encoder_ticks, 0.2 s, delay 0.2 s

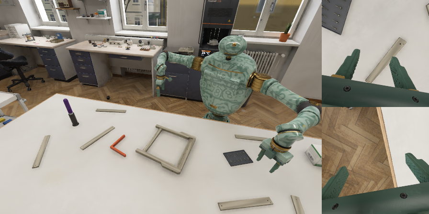R joints 118 78 -105 121 -121 109 -109, 416 -365 175, 0 1 -100, 89 46 0, 110. L joints 99 66 -83 79 125 -111 28, 545 474 173, 5 -3 -100, 35 94 -1, 58. Torso joints 247. Base. Camera 1208 429 823, -57 -57 -58, -71 71 0
3395,2932,857,3426,673,3284,808,110,3176,2801,1102,2947,3473,788,2369,58,247,0,0,2048

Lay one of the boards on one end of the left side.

3364,2978,846,3419,650,3250,853,110,3071,2782,1142,2767,3399,910,2077,58,247,0,0,2048
